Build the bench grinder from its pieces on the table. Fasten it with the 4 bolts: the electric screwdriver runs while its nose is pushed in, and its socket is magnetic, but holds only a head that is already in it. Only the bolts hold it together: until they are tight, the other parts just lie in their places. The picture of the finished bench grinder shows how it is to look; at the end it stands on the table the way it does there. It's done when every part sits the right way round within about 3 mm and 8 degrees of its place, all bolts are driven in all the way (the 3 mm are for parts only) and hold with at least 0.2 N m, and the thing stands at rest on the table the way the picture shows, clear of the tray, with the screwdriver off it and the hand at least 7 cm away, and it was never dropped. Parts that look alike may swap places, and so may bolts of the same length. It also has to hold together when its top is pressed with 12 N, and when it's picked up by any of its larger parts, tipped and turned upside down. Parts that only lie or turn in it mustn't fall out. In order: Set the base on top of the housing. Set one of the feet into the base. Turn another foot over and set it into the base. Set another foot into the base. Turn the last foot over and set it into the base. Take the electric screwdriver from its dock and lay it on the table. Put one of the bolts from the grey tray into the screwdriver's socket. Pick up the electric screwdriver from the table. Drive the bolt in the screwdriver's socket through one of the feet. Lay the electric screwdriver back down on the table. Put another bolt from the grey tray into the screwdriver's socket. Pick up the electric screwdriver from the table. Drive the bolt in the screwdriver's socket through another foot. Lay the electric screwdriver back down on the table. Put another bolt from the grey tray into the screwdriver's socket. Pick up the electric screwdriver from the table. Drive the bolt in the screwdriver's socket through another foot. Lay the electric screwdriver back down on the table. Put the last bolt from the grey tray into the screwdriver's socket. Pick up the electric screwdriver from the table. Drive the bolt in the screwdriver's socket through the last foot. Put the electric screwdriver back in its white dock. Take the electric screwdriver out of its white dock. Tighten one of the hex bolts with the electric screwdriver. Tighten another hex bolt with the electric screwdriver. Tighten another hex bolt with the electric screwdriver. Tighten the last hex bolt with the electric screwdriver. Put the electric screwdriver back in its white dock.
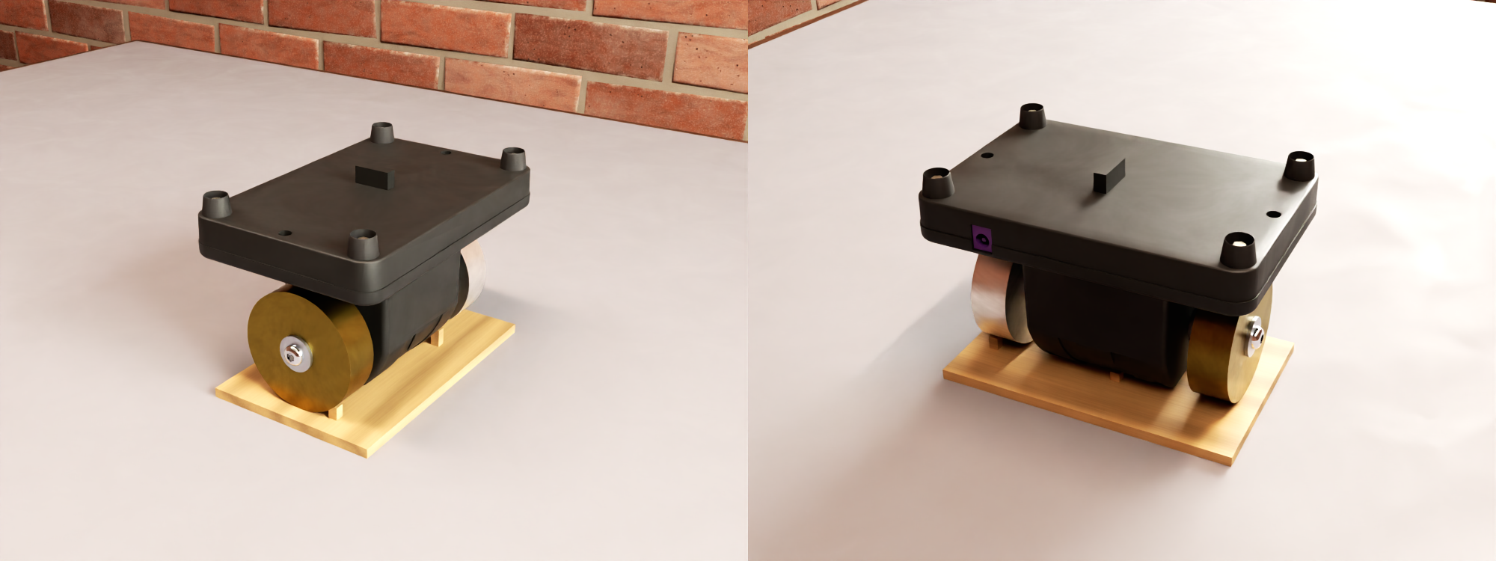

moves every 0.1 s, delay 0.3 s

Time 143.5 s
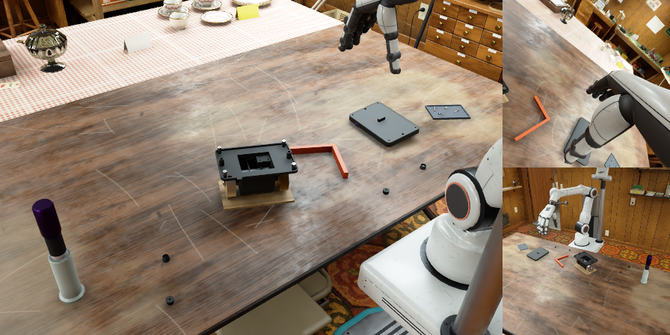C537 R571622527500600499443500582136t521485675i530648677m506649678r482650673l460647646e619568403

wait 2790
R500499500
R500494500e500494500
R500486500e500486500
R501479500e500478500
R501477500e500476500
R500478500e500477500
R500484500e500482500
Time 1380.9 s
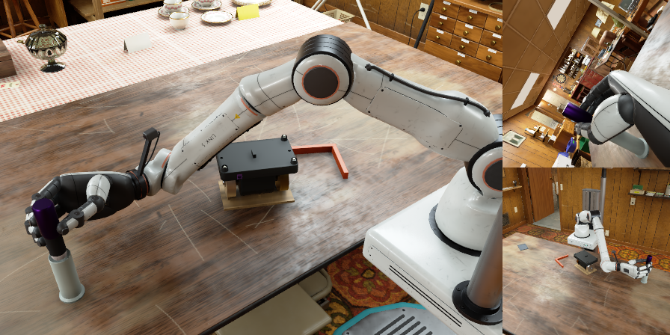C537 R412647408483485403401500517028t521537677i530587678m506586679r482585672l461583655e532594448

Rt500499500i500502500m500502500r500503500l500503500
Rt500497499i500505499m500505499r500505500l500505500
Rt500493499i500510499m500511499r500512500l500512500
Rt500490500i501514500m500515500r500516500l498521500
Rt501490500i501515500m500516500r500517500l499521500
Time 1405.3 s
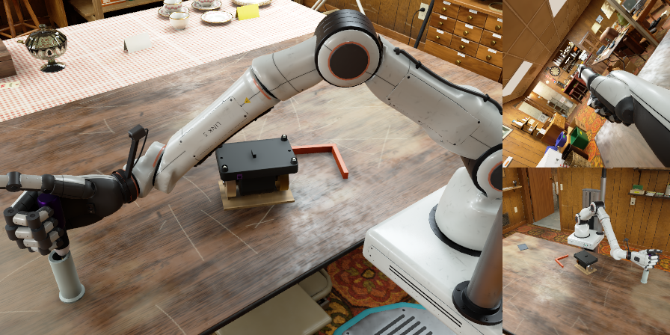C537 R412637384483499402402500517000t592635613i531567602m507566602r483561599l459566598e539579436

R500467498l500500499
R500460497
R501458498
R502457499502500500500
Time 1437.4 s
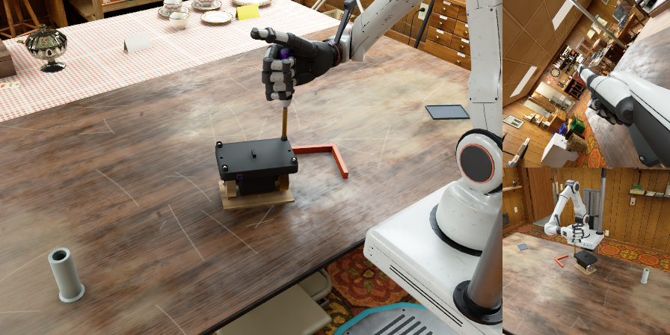C537 R517612474482500402402503518000t593635613i531564600m507563600r483558595l459565596e596547463

R501502501
hold
R501502500
R501502500
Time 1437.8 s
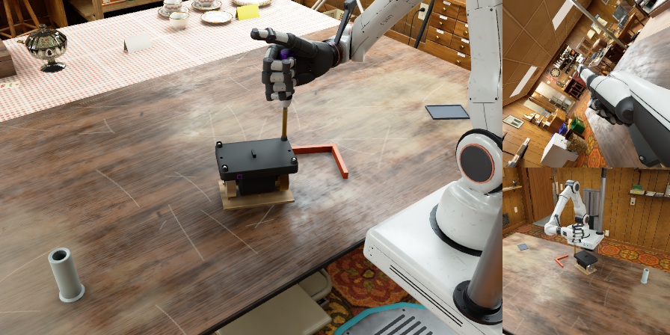C537 R517612474482500402402503518000t593635613i531564600m507563600r483558595l459565596e596547463

hold
hold
Rm500501496r500501497l500500499
R501502501i501501496r500501497
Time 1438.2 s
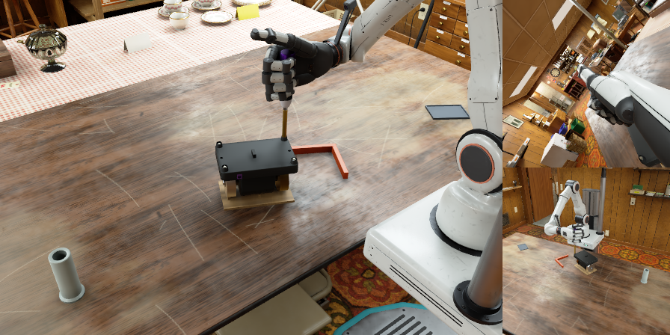C537 R517613474482500402402503518000t593635613i531563600m507563600r483558595l459565596e596547463

hold
R501502500
R501502500
hold
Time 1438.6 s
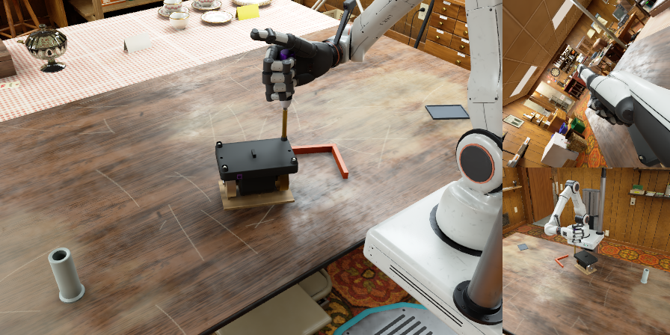C537 R517613474483500402402503517000t593635613i532563600m507562599r483557595l459565596e596547464

hold
R501503500
hold
R501502501
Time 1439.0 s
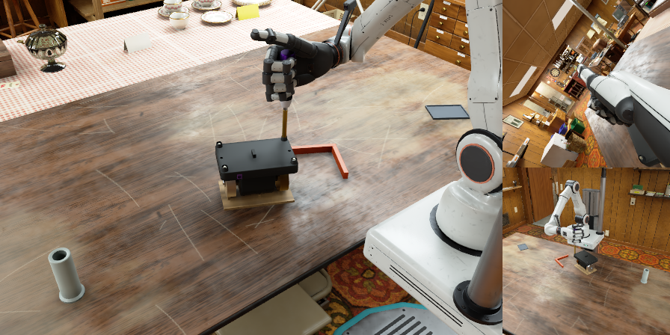C537 R517613474482500402402503518000t593634613i532563600m507562599r483557595l459565596e596547463

hold
hold
hold
hold
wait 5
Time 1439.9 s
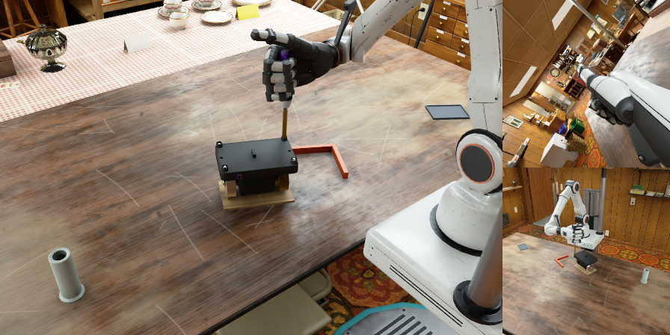C537 R517613474482500402402503518000t593634613i532563600m507562599r483557595l459565596e596547463

hold
hold
hold
hold
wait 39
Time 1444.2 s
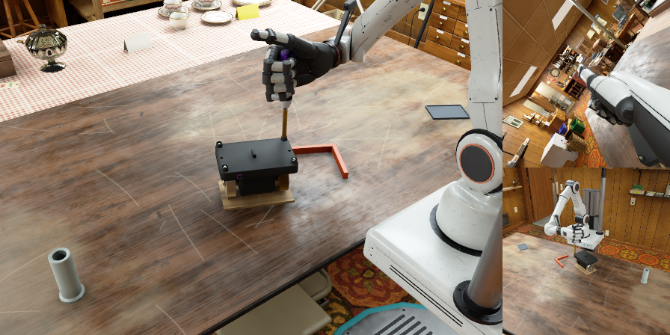C537 R517613474482500402402503518000t593634613i532563600m507562599r483557595l459565596e596547463

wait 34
R501501500
R501500500
R501498500
R501495500
R502491499
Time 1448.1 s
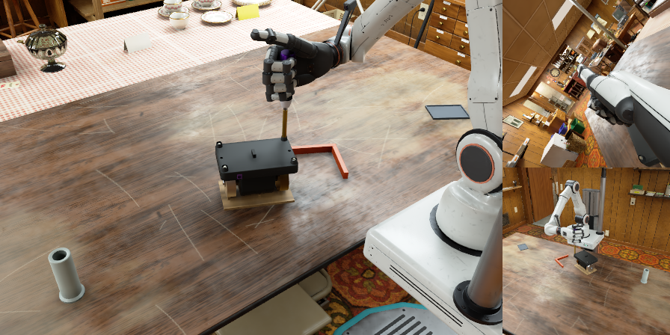C537 R517613474482500402402503518000t593634613i532563600m507562599r483557595l459565596e596547463

R502487497499499500500
R505485490500497500500
R508486483501495500500r500501497
R511488475501492500500
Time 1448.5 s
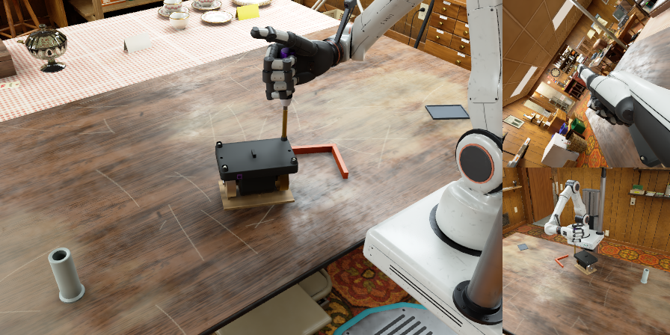C537 R517611474483499402402503517000t593634613i532563600m507562599r483557595l459565596e596547462

R514491468501489500500
R514495466500489501500
R513499469500489501500
R510503476500491500500m500501496
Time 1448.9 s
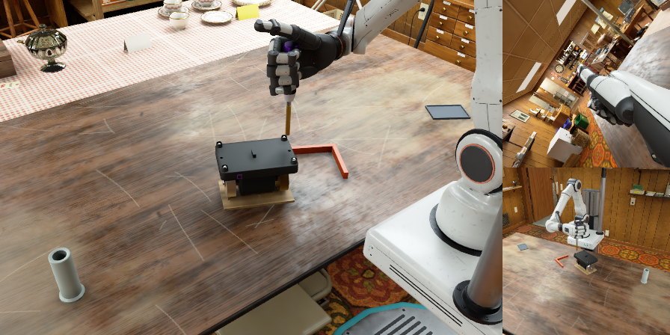C537 R520605467490499401401503510000t593634613i532563600m507562599r483557595l459565596e598544457

R507505483500493500500
R505505490501496500500
R502504496501498500500
R502502499
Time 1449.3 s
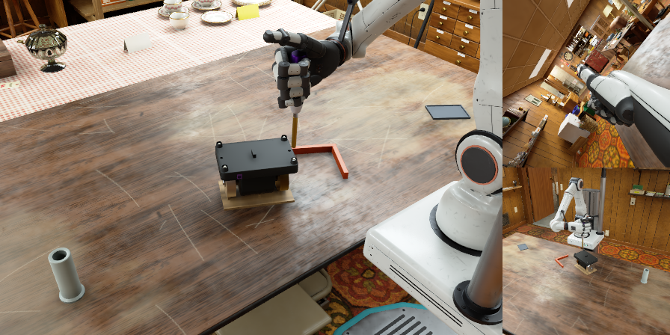C537 R527605452506498400400503494000t593634613i532563600m507562599r483557595l459565596e598543453

hold
hold
hold
hold
